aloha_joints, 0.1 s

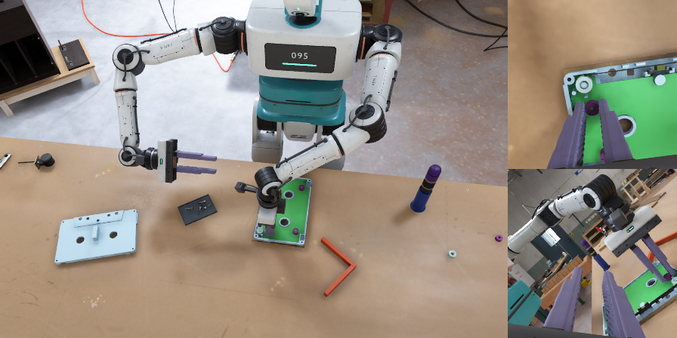R joints 81 71 -117 84 9 79 -77, 408 -232 203, 1 100 0, 65 0 -76, 28. L joints 87 -4 -109 58 98 -72 151, 510 -43 37, 0 0 -100, -100 2 0, 18. Torso joints 342. Base. Camera 1150 72 1210, -59 -14 -80, -16 99 -5
[1.521, -0.074, -1.910, 1.016, 1.706, -1.262, 2.632, 0.14, 1.413, 1.236, -2.043, 1.468, 0.153, 1.372, -1.340, 0.22, 0.342, 0.000, 0.000, 0.000]

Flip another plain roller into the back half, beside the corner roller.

[1.506, -0.076, -1.913, 1.009, 1.699, -1.254, 2.629, 0.00, 1.405, 1.227, -2.053, 1.459, 0.159, 1.374, -1.355, 0.22, 0.347, 0.000, 0.000, 0.000]
